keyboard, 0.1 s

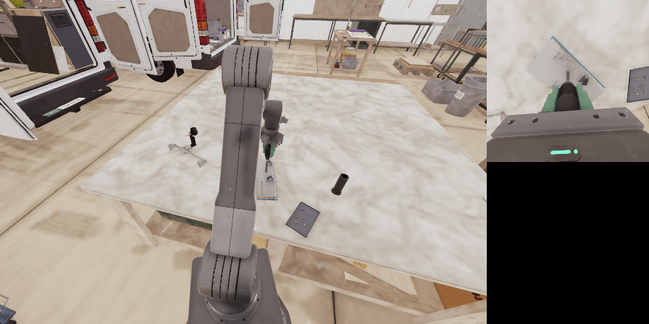R 121 575 684, 1 100 0, 71 0 -70, 32. Base. Camera 736, 0 68 73, 100 0 0

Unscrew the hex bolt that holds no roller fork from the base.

> r2 x32
